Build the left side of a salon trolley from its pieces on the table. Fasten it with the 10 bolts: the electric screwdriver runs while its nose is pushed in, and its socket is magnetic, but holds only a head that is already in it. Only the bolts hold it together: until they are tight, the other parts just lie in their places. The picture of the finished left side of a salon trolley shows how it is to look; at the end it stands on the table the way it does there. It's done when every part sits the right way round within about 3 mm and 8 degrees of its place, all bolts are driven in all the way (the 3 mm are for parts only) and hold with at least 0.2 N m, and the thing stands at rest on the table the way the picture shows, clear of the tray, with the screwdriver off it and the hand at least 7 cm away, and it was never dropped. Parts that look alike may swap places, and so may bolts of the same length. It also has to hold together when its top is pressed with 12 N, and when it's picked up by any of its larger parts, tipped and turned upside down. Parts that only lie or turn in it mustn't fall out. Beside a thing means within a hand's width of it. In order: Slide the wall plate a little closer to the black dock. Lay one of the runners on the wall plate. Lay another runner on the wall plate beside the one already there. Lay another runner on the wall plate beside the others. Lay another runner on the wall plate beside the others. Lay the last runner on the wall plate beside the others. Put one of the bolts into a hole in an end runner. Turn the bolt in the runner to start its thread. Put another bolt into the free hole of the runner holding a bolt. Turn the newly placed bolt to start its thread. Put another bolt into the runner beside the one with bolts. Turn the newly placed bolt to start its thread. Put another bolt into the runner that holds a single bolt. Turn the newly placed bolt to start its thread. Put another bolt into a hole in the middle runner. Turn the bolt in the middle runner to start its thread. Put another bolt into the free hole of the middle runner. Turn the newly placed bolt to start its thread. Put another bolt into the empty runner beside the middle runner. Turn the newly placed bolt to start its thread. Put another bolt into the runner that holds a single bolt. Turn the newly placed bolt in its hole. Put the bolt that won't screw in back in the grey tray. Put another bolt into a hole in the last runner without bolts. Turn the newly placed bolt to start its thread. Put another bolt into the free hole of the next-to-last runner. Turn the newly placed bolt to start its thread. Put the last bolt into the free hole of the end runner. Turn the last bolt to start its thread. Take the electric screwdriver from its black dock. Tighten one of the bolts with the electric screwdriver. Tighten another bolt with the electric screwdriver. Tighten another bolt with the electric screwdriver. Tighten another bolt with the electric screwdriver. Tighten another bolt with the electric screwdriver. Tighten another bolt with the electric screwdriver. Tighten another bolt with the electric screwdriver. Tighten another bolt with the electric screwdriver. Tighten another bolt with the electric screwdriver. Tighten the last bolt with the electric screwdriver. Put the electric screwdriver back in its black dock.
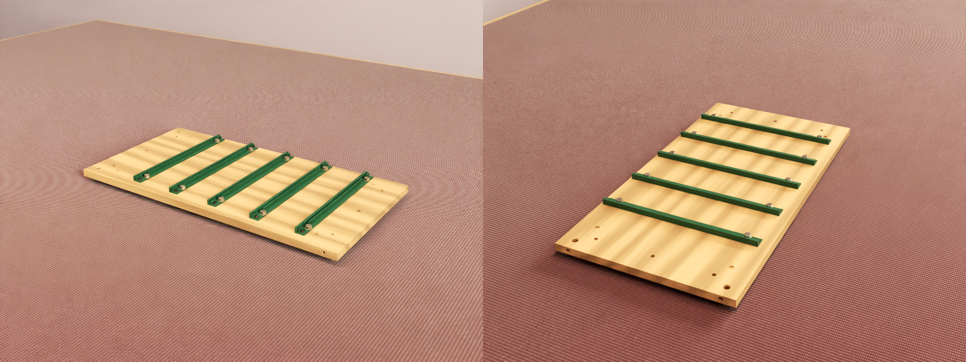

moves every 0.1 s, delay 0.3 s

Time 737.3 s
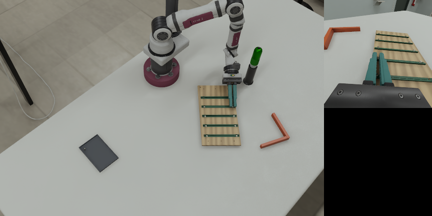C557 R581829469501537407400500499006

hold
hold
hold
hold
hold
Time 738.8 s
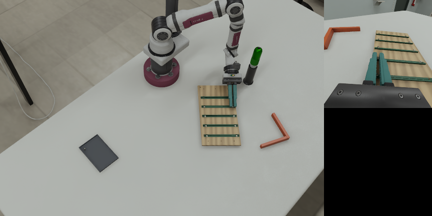C557 R581829469501537407400500499006

hold
hold
hold
hold
hold
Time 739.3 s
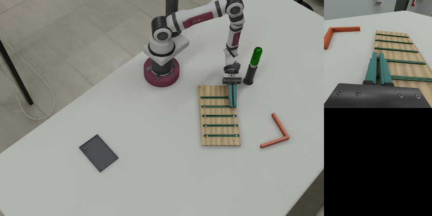C557 R581829469501537407400500499006

hold
hold
R500500500500500500514
R500500500500500500507
hold
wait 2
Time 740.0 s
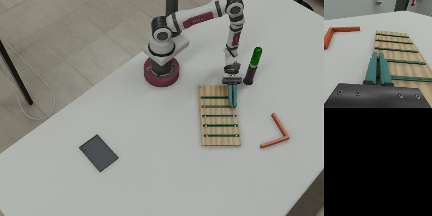C557 R581829469501537407400500499006

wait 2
R500499500
R500496499
R502489498502499500500
R504480497504498501500
R510473494509495501500
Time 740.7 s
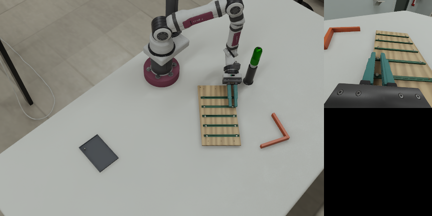C557 R581829469501537407400500499013

R515468491515492501500
R520467488520490502500
R523467486523488504500
R524472486525486505500
R523479489525486506487
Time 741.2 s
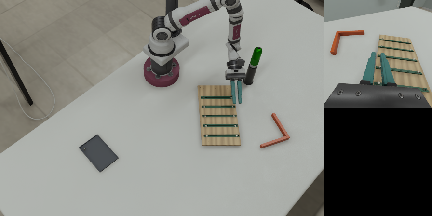C557 R586816466508552415401499490013

R510492498525486507500
R492507510525485508500
R480520517525485509500
R476527518524485511500
R476530517523486512500
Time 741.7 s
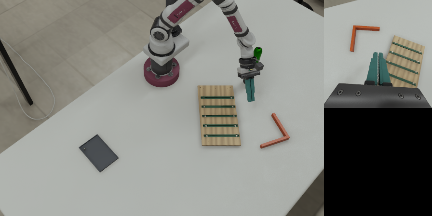C557 R594807461518585450406499466000

R476532516521487513500
R481529515518489511500
R486524512513492508500
R491516507508495505500
R495509503504498503500
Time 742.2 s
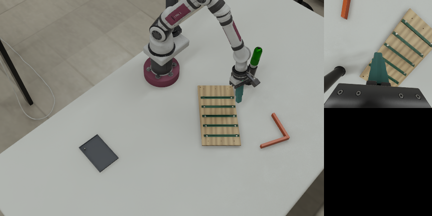C557 R583821469507599489417500444000

hold
hold
hold
hold
hold
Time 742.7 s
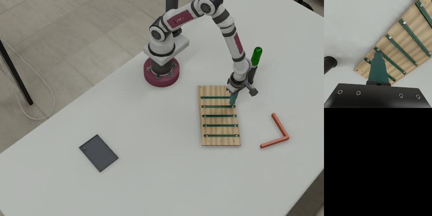C557 R580827472501600500421500439000

hold
hold
hold
hold
R500501500
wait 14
R500502499
R501504498
R503505497
R504506496
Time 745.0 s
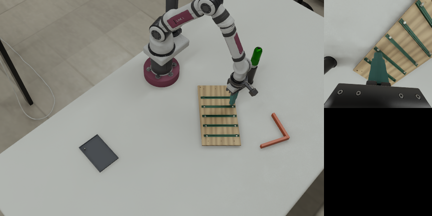C557 R580827471501600500421500439000

R503505496
R502504497
R501503499
R500503500
hold
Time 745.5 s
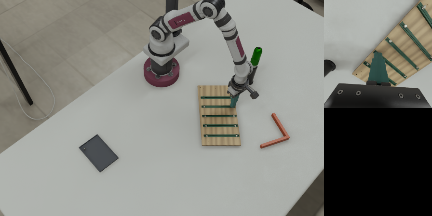C557 R581830470500600500421500439000

R500501500500501500500
R500501500500510500500
R499501500500522500500
R499502500500538500500
R500502500500551500500
